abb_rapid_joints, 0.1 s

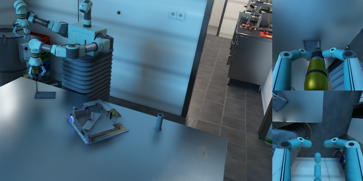R joints 122 69 -88 115 -125 148 -79, 356 -371 348, 0 0 -100, -34 -94 0, 36, tips 0 -26 133, 23 13 133, -22 13 133. L joints 90 -1 -90 79 -127 108 -67, 498 -91 147, 3 -1 -100, -37 -93 -1, 28, tips 0 22 132, 17 -13 132, -22 -7 131. Torso joints 319. Base. Camera 1734 1353 1025, -80 -39 -46, -49 86 11
T_ROB_R: MoveAbsJ [121.8,69.4,-88.3,115.4,-125.3,148.3,-79.2], vmax, fine, tool0;
T_ROB_R: g_MoveTo 35.9;
T_ROB_R: Set_thumb [0.0,-26.0,132.7];
T_ROB_R: Set_index [22.7,13.3,132.7];
T_ROB_R: Set_middle [-22.1,13.0,132.6];
T_ROB_L: MoveAbsJ [90.2,-0.9,-89.9,78.8,-126.6,108.4,-66.9], vmax, fine, tool0;
T_ROB_L: g_MoveTo 28.0;
T_ROB_L: Set_thumb [0.0,21.6,132.4];
T_ROB_L: Set_index [16.8,-13.3,131.5];
T_ROB_L: Set_middle [-21.8,-7.3,130.8];
Set_torso [319.3];
Set_base [0.0,0.0,0.0];

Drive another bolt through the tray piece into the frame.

T_ROB_R: g_MoveTo 36.0;
T_ROB_R: Set_thumb [0.0,-25.9,132.7];
T_ROB_R: Set_index [23.4,13.7,132.7];
T_ROB_R: Set_middle [-22.3,13.2,132.7];
T_ROB_L: MoveAbsJ [90.3,-0.9,-89.9,79.0,-126.6,108.4,-66.8], vmax, fine, tool0;
T_ROB_L: g_MoveTo 13.4;
T_ROB_L: Set_thumb [0.0,9.5,124.5];
T_ROB_L: Set_index [-6.1,-2.1,112.5];
T_ROB_L: Set_middle [4.0,0.9,110.8];
